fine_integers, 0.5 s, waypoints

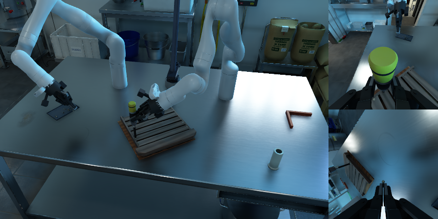R 469 -431 126, 0 63 -78, -33 -73 -60, 2. L 546 -78 175, 6 -80 -59, -100 -7 0, 31. Camera 1415 218 914, -78 -15 -61, -19 98 0
46941,-43114,12583,-24285,4142,1507,159,54606,-7814,17527,17205,-16125,8757,3136

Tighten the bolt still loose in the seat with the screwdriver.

48583,-39231,12726,-22251,-2235,-1150,0,54610,-7799,17612,17197,-16122,8766,38
